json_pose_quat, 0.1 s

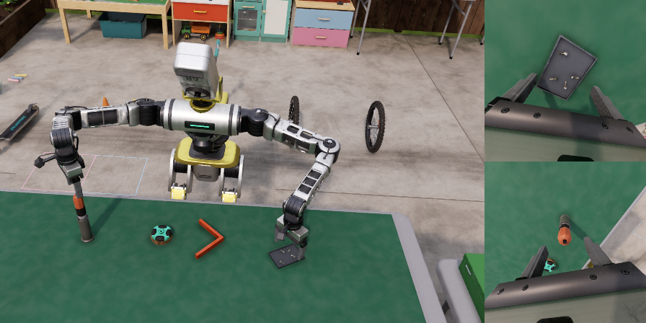R 453 -373 254, 0 0 -100, -74 -67 0, 70. L 429 381 35, 0 1 -100, -67 -74 -1, 104. Base. Camera 1525 248 1286, -78 -4 -62, -9 99 5
{"right": {"position": [0.453, -0.373, 0.254], "rotation": [0.000, -0.914, 0.405, 0.002], "gripper": 0.070}, "left": {"position": [0.429, 0.381, 0.035], "rotation": [0.003, -0.934, 0.357, 0.000], "gripper": 0.104}, "base": [0.000, 0.000, 0.000]}

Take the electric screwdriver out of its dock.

{"right": {"position": [0.453, -0.372, 0.249], "rotation": [0.004, -0.918, 0.397, 0.000]}}
